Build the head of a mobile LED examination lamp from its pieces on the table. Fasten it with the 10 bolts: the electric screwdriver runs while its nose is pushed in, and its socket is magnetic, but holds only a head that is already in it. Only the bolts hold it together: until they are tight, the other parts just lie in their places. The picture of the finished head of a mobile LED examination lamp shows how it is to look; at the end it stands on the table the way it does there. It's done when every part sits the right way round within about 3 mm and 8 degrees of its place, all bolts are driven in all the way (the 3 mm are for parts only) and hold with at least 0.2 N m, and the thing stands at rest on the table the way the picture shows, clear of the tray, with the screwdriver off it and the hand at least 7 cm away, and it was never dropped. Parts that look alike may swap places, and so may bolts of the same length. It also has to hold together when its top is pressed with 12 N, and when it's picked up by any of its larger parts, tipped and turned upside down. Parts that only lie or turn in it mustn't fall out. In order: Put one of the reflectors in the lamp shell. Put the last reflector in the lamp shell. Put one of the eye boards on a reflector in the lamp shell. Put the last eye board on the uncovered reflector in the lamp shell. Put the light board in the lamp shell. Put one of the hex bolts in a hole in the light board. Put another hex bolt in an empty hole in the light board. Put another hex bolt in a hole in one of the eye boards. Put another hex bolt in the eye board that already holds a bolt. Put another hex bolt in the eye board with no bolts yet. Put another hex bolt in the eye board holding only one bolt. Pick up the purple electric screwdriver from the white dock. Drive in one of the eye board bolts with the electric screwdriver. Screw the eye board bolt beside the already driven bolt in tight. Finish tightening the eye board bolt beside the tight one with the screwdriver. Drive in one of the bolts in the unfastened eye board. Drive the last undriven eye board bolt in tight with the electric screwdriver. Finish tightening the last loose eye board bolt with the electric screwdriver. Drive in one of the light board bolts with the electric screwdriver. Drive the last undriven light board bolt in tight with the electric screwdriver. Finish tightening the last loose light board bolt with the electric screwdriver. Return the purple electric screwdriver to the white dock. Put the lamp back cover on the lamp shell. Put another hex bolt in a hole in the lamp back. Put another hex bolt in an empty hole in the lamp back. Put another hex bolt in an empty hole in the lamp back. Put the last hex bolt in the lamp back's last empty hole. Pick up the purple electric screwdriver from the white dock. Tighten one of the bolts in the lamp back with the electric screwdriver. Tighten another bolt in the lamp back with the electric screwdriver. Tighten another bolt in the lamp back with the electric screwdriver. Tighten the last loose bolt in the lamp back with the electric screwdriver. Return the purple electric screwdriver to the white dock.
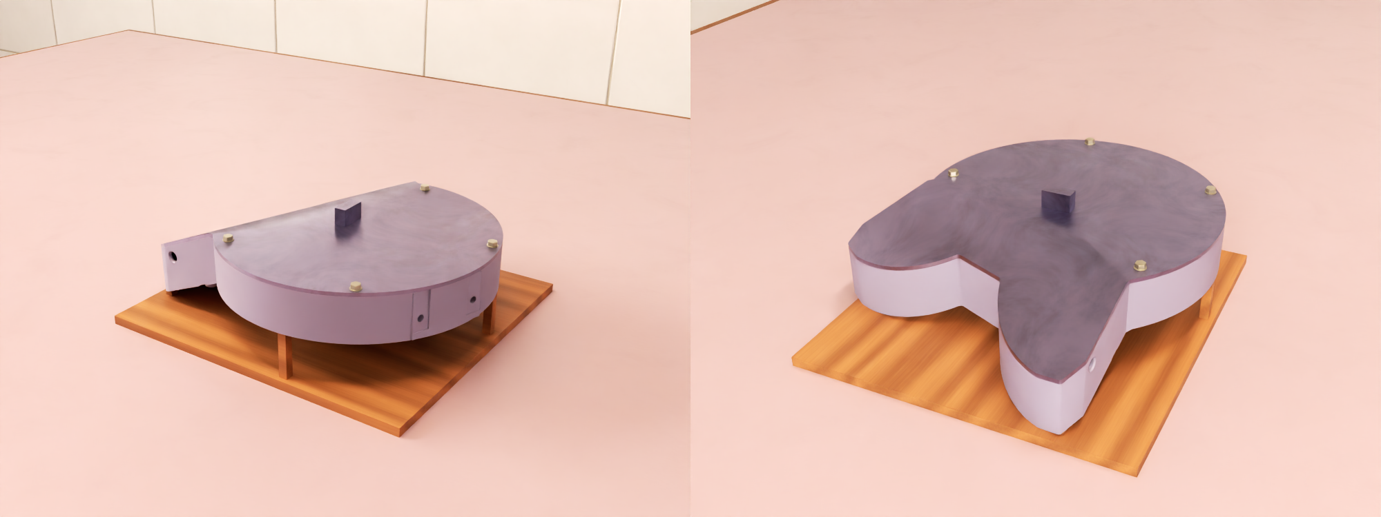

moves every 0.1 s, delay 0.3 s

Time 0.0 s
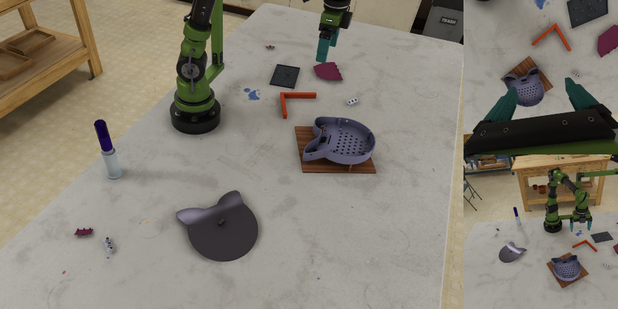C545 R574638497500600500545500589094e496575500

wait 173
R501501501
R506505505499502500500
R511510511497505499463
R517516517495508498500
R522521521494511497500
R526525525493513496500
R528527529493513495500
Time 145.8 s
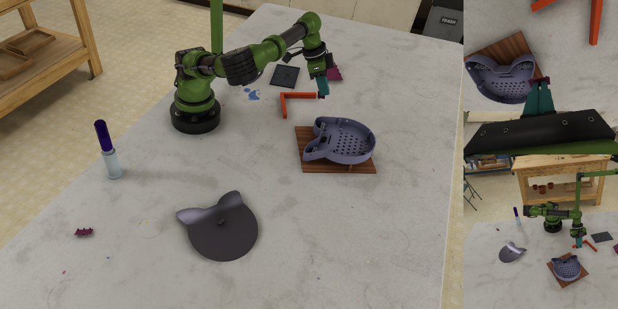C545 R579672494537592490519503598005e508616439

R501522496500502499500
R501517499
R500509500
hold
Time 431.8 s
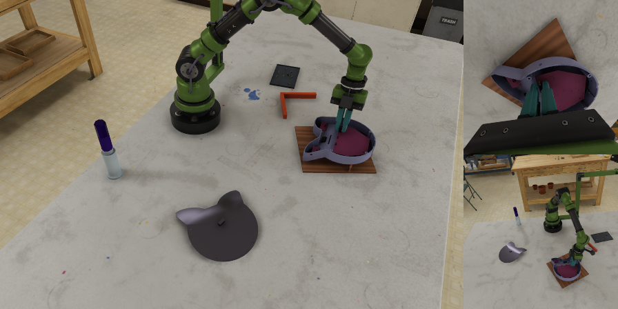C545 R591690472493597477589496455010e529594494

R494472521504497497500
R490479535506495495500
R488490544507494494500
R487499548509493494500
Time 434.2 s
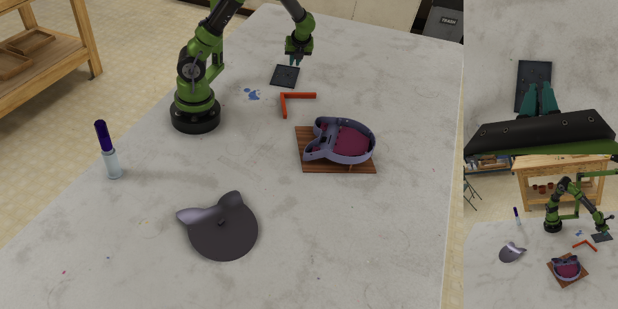C545 R566689566502589545600500496013e519586504

hold
hold
hold
hold
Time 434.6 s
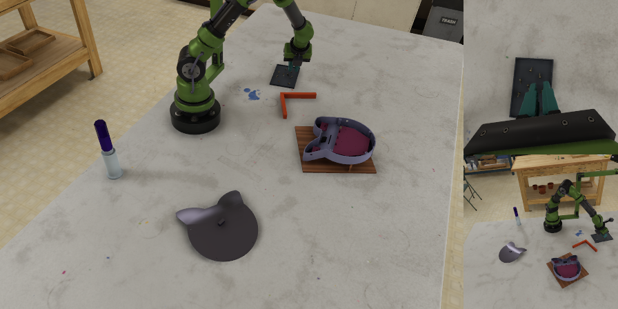C545 R565694566502589545600500496013e523588504

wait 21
R500501503502500500500
R501502511506501500500
R501504517509501499500
R500506519509501499500
R500510516507501500500
R500512510
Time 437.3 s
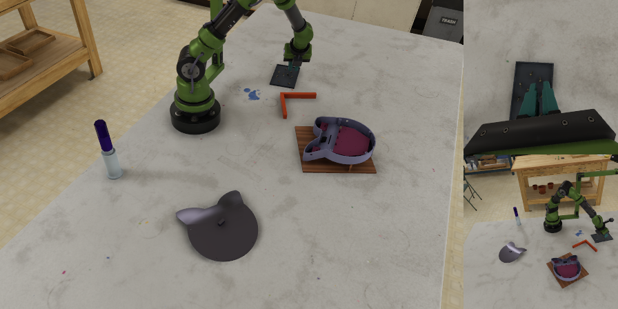C545 R566695570503586550600500495013e524589503

R500511505
R500508502
R500505501
R500504501
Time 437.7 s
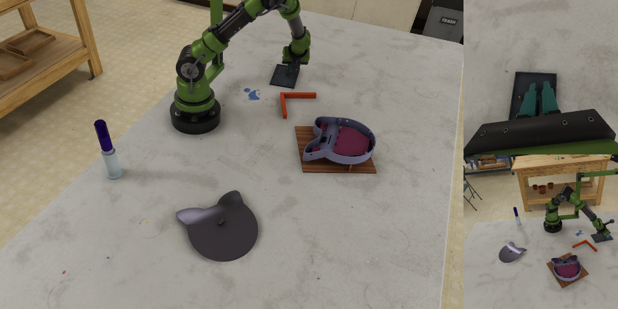C545 R566698575503582557600500494013e531595500

hold
R500501500
hold
hold
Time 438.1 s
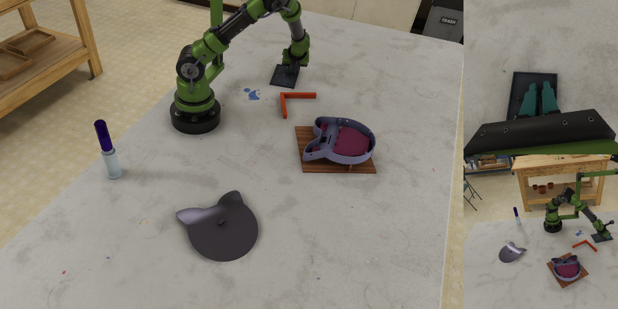C545 R566701576503582557600500494013e532597500

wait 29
R500501500500500500494
hold
hold
hold
hold
hold
hold
hold
hold
R500501500500500500497
hold
hold
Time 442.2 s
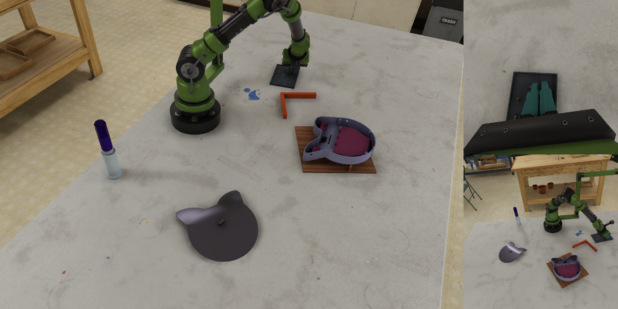C545 R566701576503582557600500494007e532597500

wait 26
R500498500
R501490500
R502479499499501501500
R504471496498503502500
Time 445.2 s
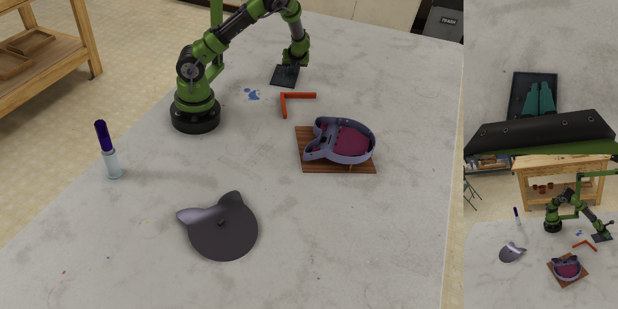C545 R566701576503582557600500494006e532597500

R507470492496505504500
R511477487493508507500
R514485484491511510500
R516492482490512510500
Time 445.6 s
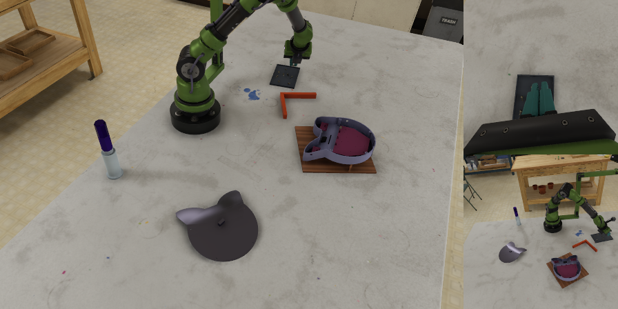C545 R567691575503583555600502491006e527591502

R516496480490512510500
R515497478491512510500
R515497477491512510500
R515498477491511510500
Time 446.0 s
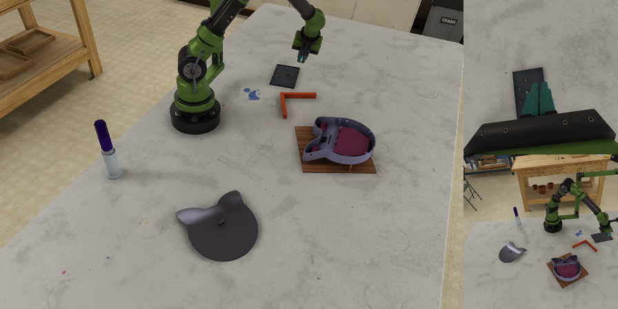C545 R573685567499590543596513474006e521587508

R515499476491512510500
R513499476491512509500
R512499476490512509500
R511499476490512510500
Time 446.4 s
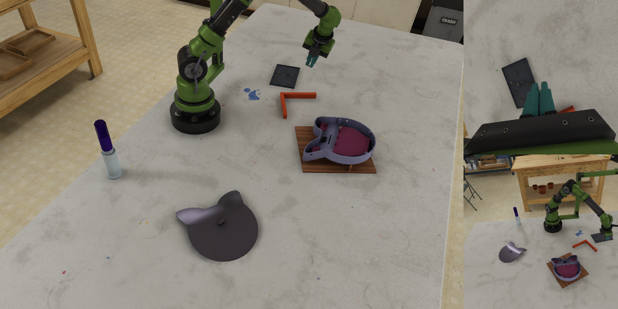C545 R579684558492594533588522457006e523589511

R511499476491512510500
R510500476491512509500
R509500476491512509500
R509499476491512510500
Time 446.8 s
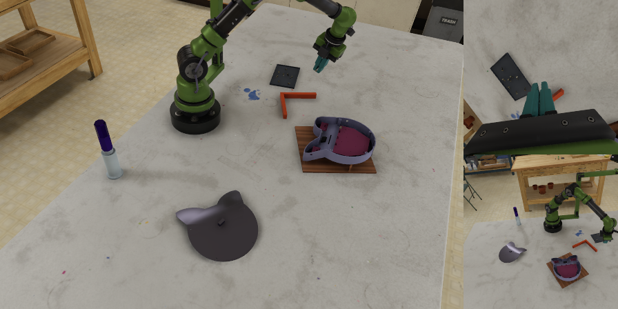C545 R585683546482596521572527436006e528594513

R510499475491512510500
R509500474491512510500
R506499474491512510500
R502499475491511510500
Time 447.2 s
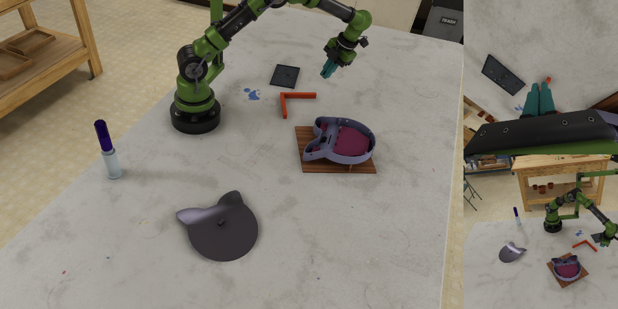C545 R589683535470595512554527420006e534600513

R497499475491511510500
R487499474491512510500
R476499474491512510500e497493491
R465499474491511510500
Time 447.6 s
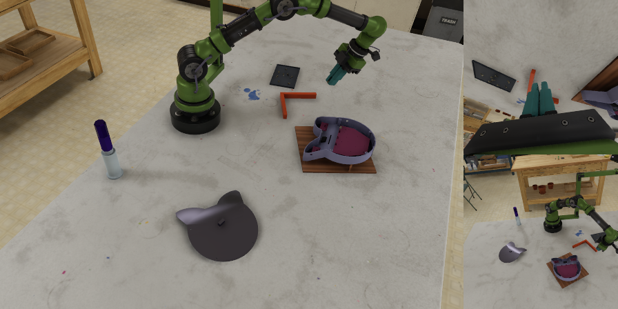C545 R591683524458590506535522409006e540609513

R457500476492510510500
R452501477493509509500
R452504479493507508500
R457510482494506507500
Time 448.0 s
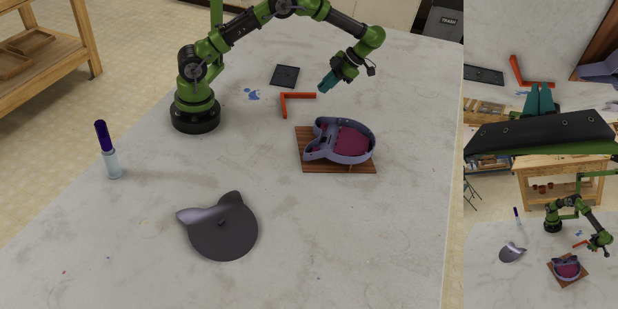C545 R581682514447584503517515403006e539606510

R465516485495505505500
R476521491497503504500
R486523495498502502500
R494521498499501501500
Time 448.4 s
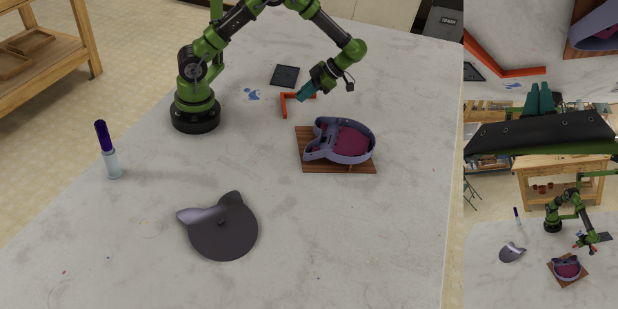C545 R559686504436577502503505400006e532597508

R499515500
R500508500
hold
hold
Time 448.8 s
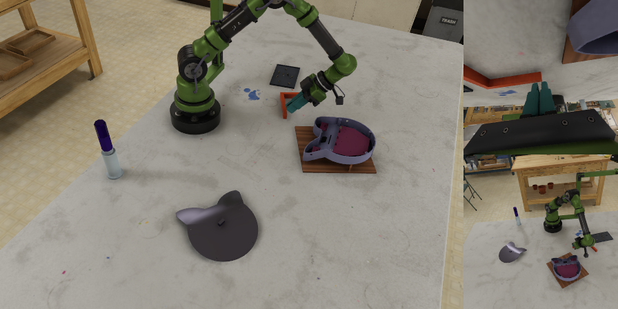C545 R554695502434575502500503400006e534599509

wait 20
R500502500
R500506500
R500509500
R500507500
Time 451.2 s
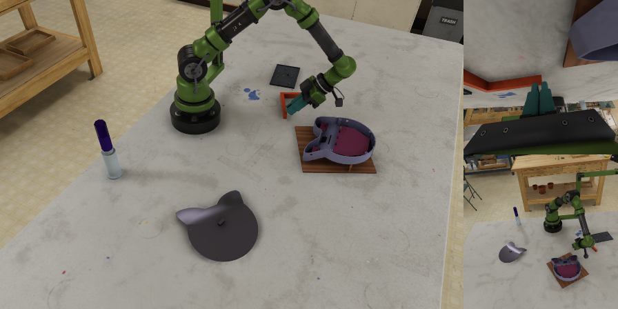C545 R554696502434575502500503400006e535600509

R501504500
R501503500
hold
R500502500
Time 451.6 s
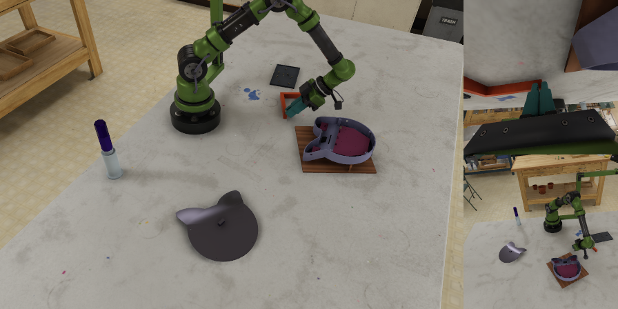C545 R554699502434575502500503400006e536602509

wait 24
R500501500500500500509
hold
hold
hold
hold
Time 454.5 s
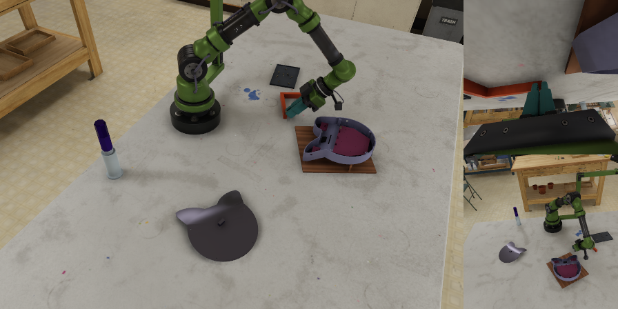C545 R554699502434575502500503400006e537602509

hold
hold
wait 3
R500500500500500498500
R498499500500500493500
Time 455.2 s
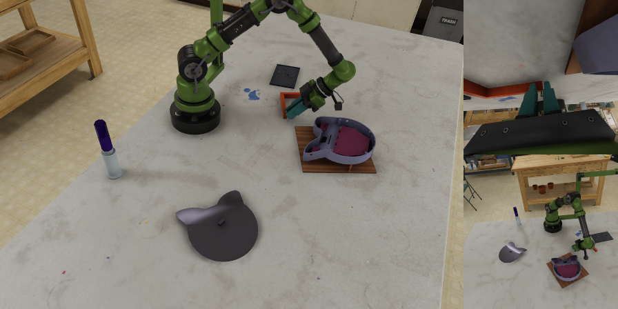C545 R554699502434575502500503400015e537603509

R496497500500500488500
R494495500499500485500
R494493500499501483500
R495493500500501482500
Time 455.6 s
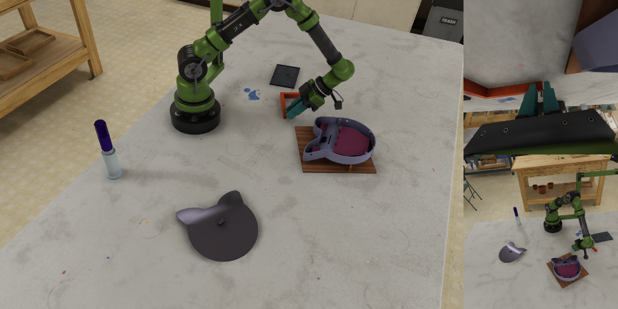C545 R554699502437578502500503400015e535600509

R496495500500500483500
R496497500499500484500
R496499500499500485500
R497502500499500487500
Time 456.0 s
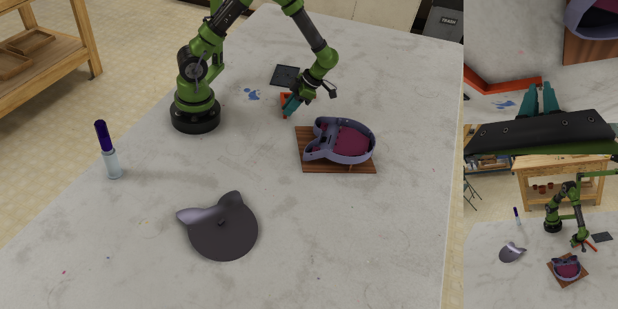C545 R551697502459591502500502400015e522588509

R498503499500500490500
R499501500500500495500
R499500500
hold
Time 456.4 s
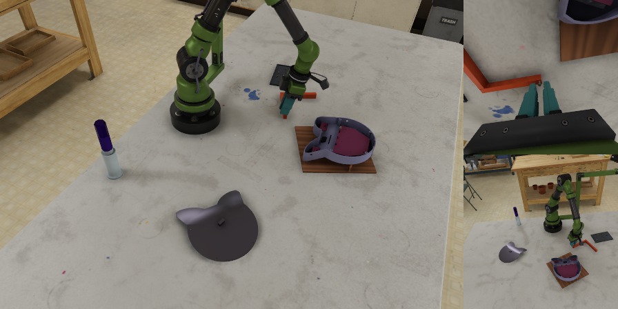C545 R550697502480598500500500400015e511581508

hold
hold
hold
hold
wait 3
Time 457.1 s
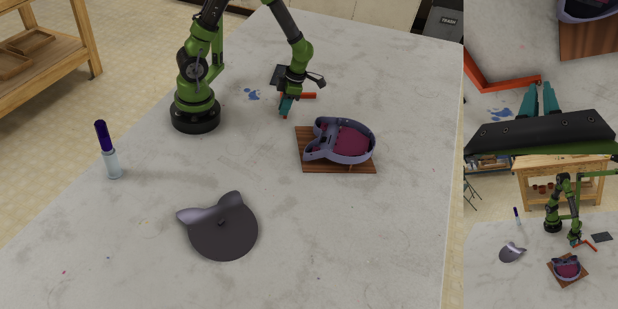C545 R549697502485599500500500400015e509580508

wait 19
R500499500
hold
hold
R500500500500500500492
hold
hold
hold
R500500500500500500497
hold
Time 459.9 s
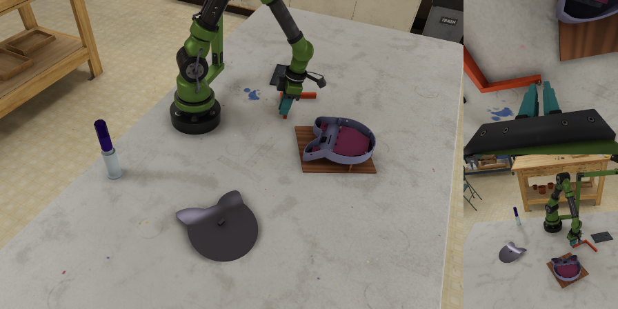C545 R549697502485599500500500400015e509580508

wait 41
R500499500
R500493500
R501484500
R503475498500501500500
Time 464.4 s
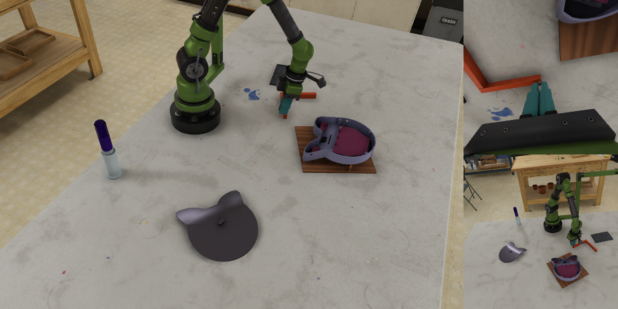C545 R549697502485599500500500400006e509580508

R505470495500502500500
R513471486500506500500
R523476476500510500500
R530483469500512500500
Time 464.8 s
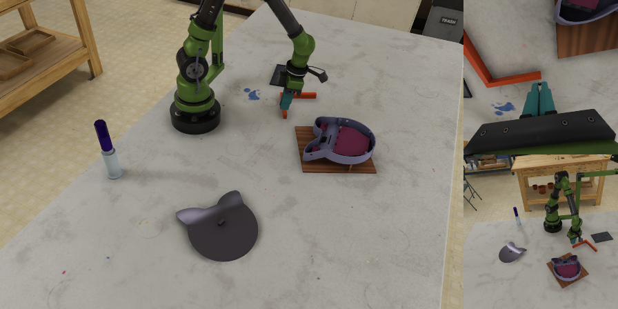C545 R550690502485599500499500400006e504578507

R534489466500513500500
R535492465501514500500
R534494466501514500500
R534494466500514500500
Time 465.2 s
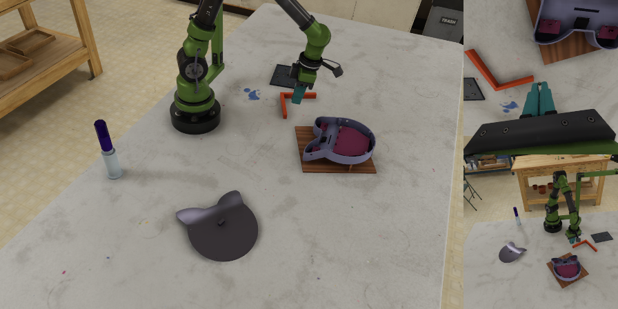C545 R557680494485599502489500401006e505578505

R534494466500513499500
R535494465500513499500e527521482
R535493465500514500500
R534493465500514500500
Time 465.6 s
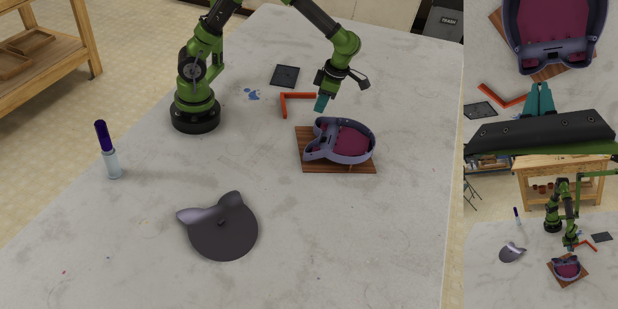C545 R574676477486599507465501406006e518585501

R533493466500514499500
R530500470500512499500
R525510476500510499500
R517519485500507499500
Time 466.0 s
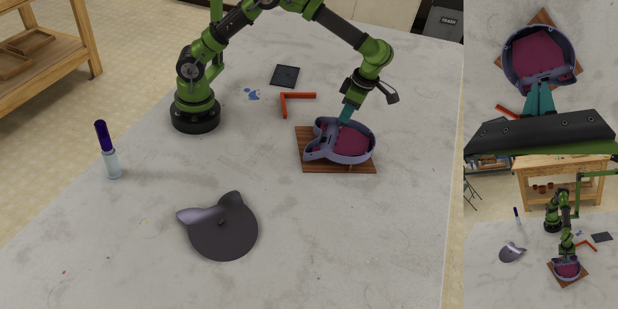C545 R589673461487599510447502415006e531596492

R510523493
R505522498500501499500
R501518500
R500511501
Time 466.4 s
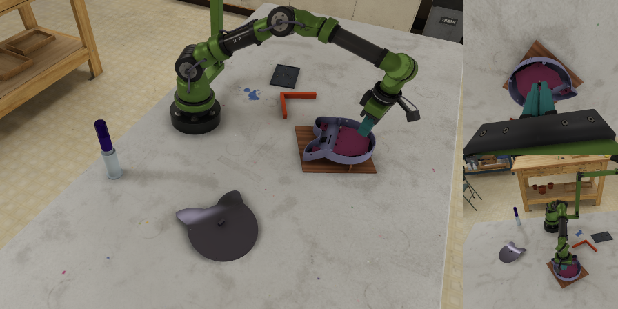C545 R599676451489599512434502425006e539609483

hold
R500501500
hold
hold
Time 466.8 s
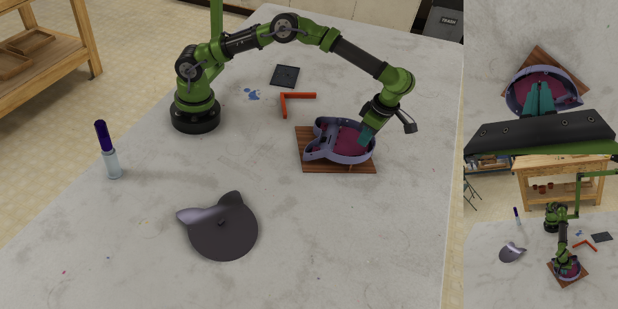C545 R600684450490599512434503425006e541612483

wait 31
R500503500500500501500
R500507500499500501500
R500510499
R500509500
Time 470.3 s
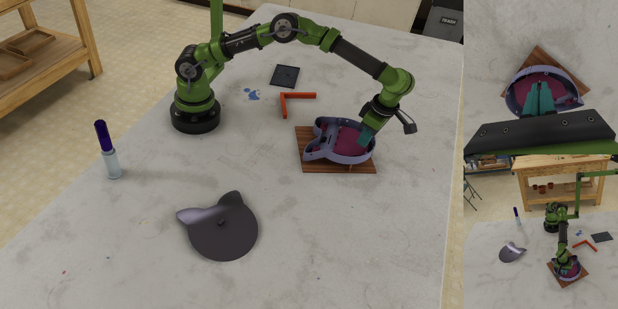C545 R601684450490599512434503425006e541612483

R500507500
R501504500
hold
hold
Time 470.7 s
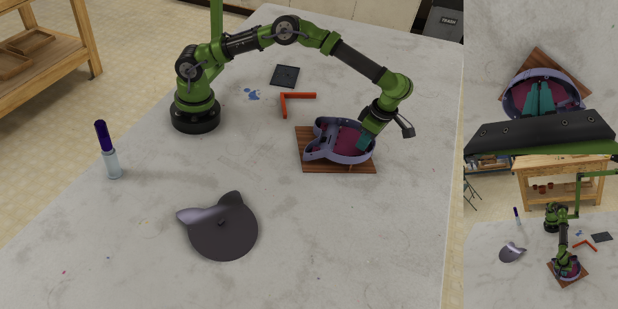C545 R601688450489599511434501425006e542614483

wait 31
R500500500499500501500
R499500501499500502500
hold
R500501500
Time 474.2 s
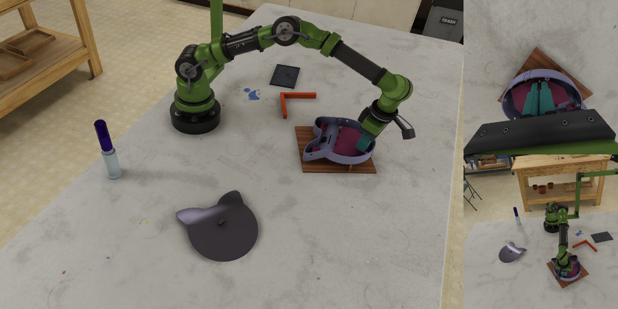C545 R601689450489599511434501425006e542614483

hold
hold
hold
hold
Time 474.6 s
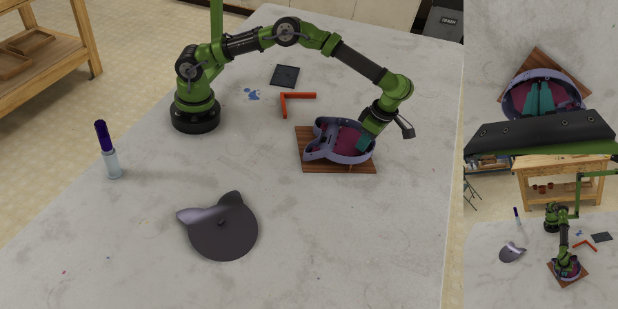C545 R601689450488599510434500425006e543615483

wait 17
R500502500
R500503500
hold
R500501500
hold
hold
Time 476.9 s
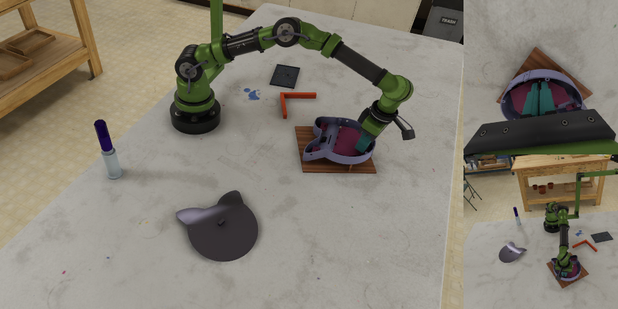C545 R601690450488599510434500425006e543615483

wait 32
R500501500
hold
hold
R500500500500500500504
hold
hold
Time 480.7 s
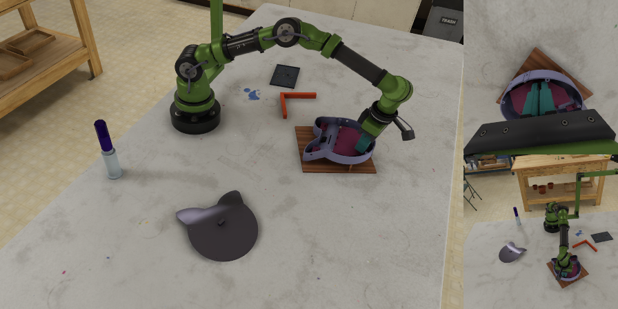C545 R601690450488599510434500425006e543615483

hold
hold
hold
hold
